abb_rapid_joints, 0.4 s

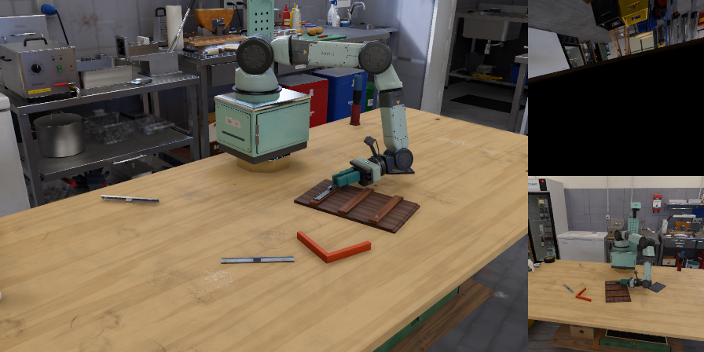R joints -40 84 -10 85 -32 85 -12, 331 15 38, -27 -95 -15, 96 -28 3, 16. Camera 1220 -1065 647, -69 60 -40, 66 75 0
MoveAbsJ [-40.5,84.3,-9.5,84.9,-31.6,85.2,-12.0], vmax, fine, tool0;
g_MoveTo 15.7;

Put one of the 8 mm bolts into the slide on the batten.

MoveAbsJ [-40.4,84.0,-9.5,85.3,-31.6,85.1,-12.1], vmax, fine, tool0;
g_MoveTo 16.2;
